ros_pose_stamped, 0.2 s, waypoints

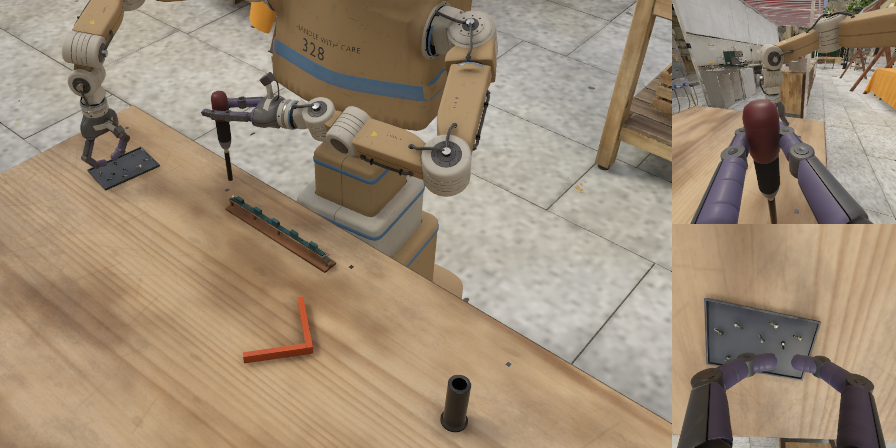R 425 -448 40, 0 0 -100, 99 -14 0, 14, tips 0 -15 130, 0 15 130. L 338 -136 271, 14 -98 -11, -99 -14 3, 18, tips 0 -6 151, 0 -40 157. Base. Camera 1352 844 1178, -61 -42 -67, -56 83 -1
right_pose: {position: {x: 0.4252, y: -0.4481, z: 0.0400}, orientation: {x: -0.755, y: -0.655, z: 0.000, w: 0.003}}
right_gripper: {position: 0.0139}
right_thumb: {thumb_x: 0.0000, thumb_y: -0.0153, thumb_z: 0.1301}
right_index: {index_x: 0.0000, index_y: 0.0152, index_z: 0.1304}
left_pose: {position: {x: 0.3379, y: -0.1361, z: 0.2707}, orientation: {x: 0.568, y: -0.481, z: 0.498, w: 0.444}}
left_gripper: {position: 0.0177}
left_thumb: {thumb_x: 0.0000, thumb_y: -0.0057, thumb_z: 0.1512}
left_index: {index_x: 0.0000, index_y: -0.0400, index_z: 0.1567}
base: {forward: 0.0000, left: 0.0000, turn_left: 0.000}

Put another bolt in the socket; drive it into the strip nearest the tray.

right_pose: {position: {x: 0.4278, y: -0.4536, z: 0.0217}, orientation: {x: -0.755, y: -0.656, z: -0.002, w: 0.000}}
right_gripper: {position: 0.0138}
right_index: {index_x: 0.0000, index_y: 0.0148, index_z: 0.1305}
left_pose: {position: {x: 0.3380, y: -0.1357, z: 0.2714}, orientation: {x: 0.568, y: -0.482, z: 0.498, w: 0.443}}
left_gripper: {position: 0.0027}
left_thumb: {thumb_x: 0.0020, thumb_y: -0.0566, thumb_z: 0.1109}
left_index: {index_x: -0.0020, index_y: 0.0279, index_z: 0.1377}
